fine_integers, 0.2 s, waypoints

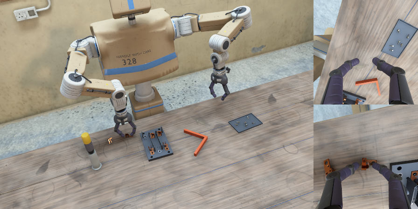R 268 -172 21, -1 0 -100, 22 98 0, 32, tips 0 -24 146, 0 24 147. L 308 342 132, 0 0 -100, 87 50 0, 32, tips 0 24 146, 0 -24 147. Base. Camera 1373 -214 1025, -78 16 -61, 29 95 -12
26765,-17249,2127,-3424,-31162,-53,3183,0,-2449,14595,0,2394,14708,30845,34189,13173,15750,27161,29,3169,0,2446,14598,0,-2383,14689,0,0,0

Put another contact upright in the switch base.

26766,-17244,2034,-3529,-31154,-41,3134,0,-2452,14594,0,2396,14703,30850,34194,13176,15749,27160,26,3174,0,2365,14594,0,-2393,14684,4,-23,1
